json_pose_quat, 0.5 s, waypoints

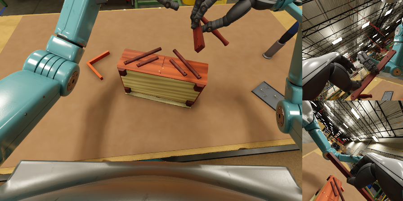R 457 -103 1088, 4 60 -80, 21 78 59, 3, tips 13 36 123, 17 53 125, 3 53 125. L 528 -66 1116, -22 -78 -59, 5 59 -80, 33, tips 15 -23 124, 21 -71 126, 4 -71 125. Base. Camera 157 1 1280, 46 1 -89, 2 -100 0
{"right": {"position": [0.457, -0.103, 1.088], "rotation": [0.014, -0.107, -0.942, -0.317], "gripper": 0.003, "thumb": [0.013, 0.036, 0.123], "index": [0.017, 0.053, 0.125], "middle": [0.003, 0.053, 0.125]}, "left": {"position": [0.528, -0.066, 1.116], "rotation": [0.088, -0.069, -0.889, 0.445], "gripper": 0.033, "thumb": [0.015, -0.023, 0.124], "index": [0.021, -0.071, 0.126], "middle": [0.004, -0.071, 0.125]}, "base": [0.000, 0.000, 0.000]}

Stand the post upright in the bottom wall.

{"right": {"rotation": [0.013, -0.107, -0.942, -0.317], "gripper": 0.000, "thumb": [0.012, 0.059, 0.113], "index": [0.020, 0.037, 0.118], "middle": [0.005, 0.045, 0.121]}, "left": {"rotation": [0.087, -0.070, -0.888, 0.445], "index": [0.021, -0.071, 0.125]}, "base": [-0.001, -0.110, -0.034]}
